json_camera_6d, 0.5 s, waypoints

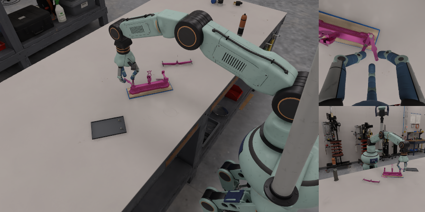R -158 -140 1166, 0 69 72, -100 3 -2, 32, tips 0 -24 147, 21 12 147, -20 12 146. Base. Camera 836, -1 -69 -73
{"arm": {"position": [-0.158, -0.140, 1.166], "rotation": [0.038, 0.723, -0.690, -0.999, 0.030, -0.024], "gripper": 0.032, "thumb": [0.000, -0.024, 0.147], "index": [0.021, 0.012, 0.147], "middle": [-0.020, 0.012, 0.146]}, "base": [0.000, 0.000, 0.000]}

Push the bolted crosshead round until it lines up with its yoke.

{"arm": {"position": [-0.157, -0.142, 1.168], "rotation": [0.022, 0.723, -0.691, -1.000, 0.019, -0.013], "gripper": 0.033, "thumb": [0.000, -0.026, 0.147], "index": [0.021, 0.012, 0.147], "middle": [-0.021, 0.012, 0.146]}, "base": [0.000, 0.000, 0.000]}
